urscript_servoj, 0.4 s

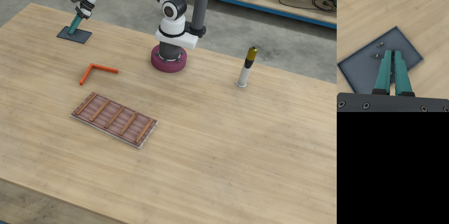R joints 107 58 90 59 46 40, -6 -522 778, 51 -40 -76, -62 -78 -1, 6. Camera 1196 291 1781, -65 -14 -75, -31 95 9
servoj([1.8686, 1.0120, 1.5653, 1.0309, 0.8005, 0.6924])
rq_move(235)

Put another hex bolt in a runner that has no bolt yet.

servoj([1.8530, 0.9753, 1.5498, 0.9027, 0.8161, 0.7828])
rq_move(253)
